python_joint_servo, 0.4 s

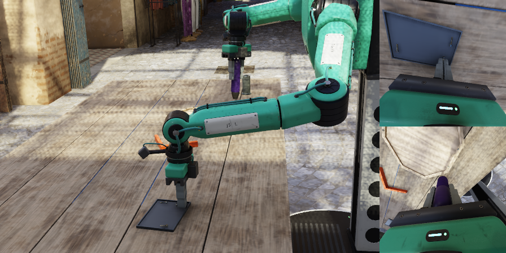R joints 78 29 -86 129 -102 92 -36, 398 -47 195, 5 7 -100, -71 -70 -8, 33. L joints 13 64 -14 76 65 -84 169, 495 665 15, 0 0 -100, -8 -100 0, 1. Torso joints 644. Base. Camera 268 1773 589, 17 -94 -31, -99 -16 -5
right.servo_j([1.367, 0.512, -1.496, 2.248, -1.783, 1.603, -0.634])
right.gripper.move(0.033)
left.servo_j([0.221, 1.110, -0.244, 1.331, 1.132, -1.466, 2.950])
left.gripper.move(0.001)
torso.move(0.644)
base.move(0.000, 0.000, 0.000)

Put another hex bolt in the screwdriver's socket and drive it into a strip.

right.servo_j([1.377, 0.447, -1.508, 2.157, -1.729, 1.644, -0.653])
right.gripper.move(0.023)
left.servo_j([0.215, 1.120, -0.236, 1.350, 1.140, -1.477, 2.961])
left.gripper.move(0.000)
